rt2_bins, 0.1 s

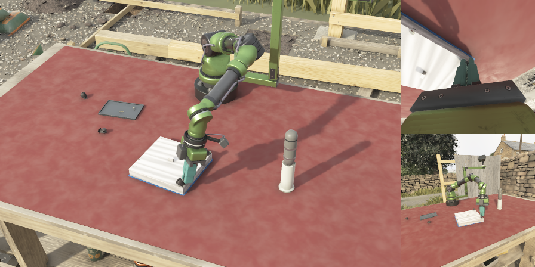R 550 111 50, 17 -14 -98, 74 67 3, 6. Camera 1655 613 1116, -74 -31 -60, -37 93 -2

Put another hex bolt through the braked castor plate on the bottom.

0 128 128 127 128 128 128 254
